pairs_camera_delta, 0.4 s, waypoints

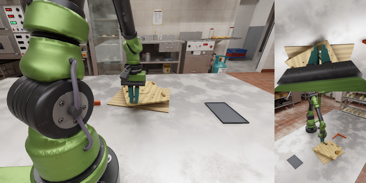R -13 34 548, 1 90 43, -99 -4 12, 13. Camera 314, -1 -90 -43

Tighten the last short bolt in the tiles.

position x=+3 y=+0 z=+0 rotation rx=-0.1 ry=-10.0 rz=-4.7
